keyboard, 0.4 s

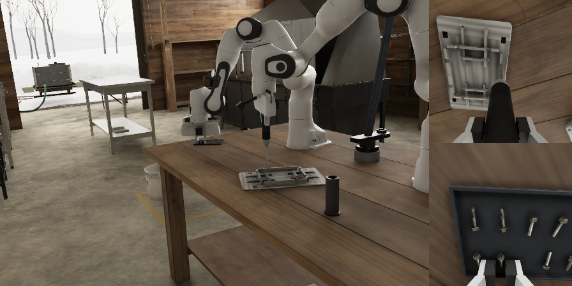R -101 508 2096, 0 100 0, 99 0 -16, 10. L 175 309 1544, 0 100 0, -12 0 99, 32. Camera 523, -2 24 97, 100 6 0

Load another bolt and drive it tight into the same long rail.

L> r4 x31
